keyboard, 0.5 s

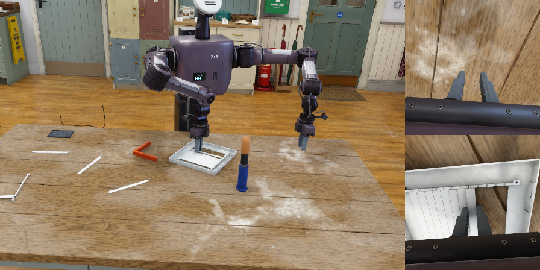R 11 840 1642, -3 100 -4, 47 6 88, 13. L 490 774 1584, -1 100 0, 14 0 -99, 26. Base. Camera 862, 2 42 91, 100 -4 0

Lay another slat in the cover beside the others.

R> s1 z15
